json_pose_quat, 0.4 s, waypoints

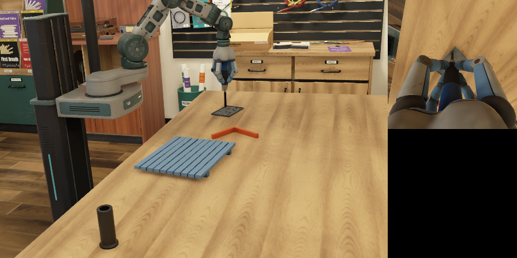R 469 429 904, 0 0 -100, 96 -27 0, 25, tips 0 -23 156, 21 0 156, 0 21 156, -23 0 156. Base. Camera 994 -1666 1400, -30 90 -32, 95 30 -5
{"arm": {"position": [0.469, 0.429, 0.904], "rotation": [0.002, -0.798, -0.603, -0.001], "gripper": 0.025, "thumb": [0.000, -0.023, 0.156], "index": [0.021, 0.000, 0.156], "middle": [0.000, 0.021, 0.156], "ring": [-0.023, 0.000, 0.156]}, "base": [0.000, 0.000, 0.000]}

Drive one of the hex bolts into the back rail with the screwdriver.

{"arm": {"position": [0.469, 0.416, 0.913], "rotation": [0.031, -0.810, -0.586, -0.024], "gripper": 0.010, "thumb": [-0.001, -0.003, 0.145], "index": [-0.011, -0.005, 0.134], "middle": [-0.003, -0.007, 0.139], "ring": [0.012, -0.005, 0.132]}}
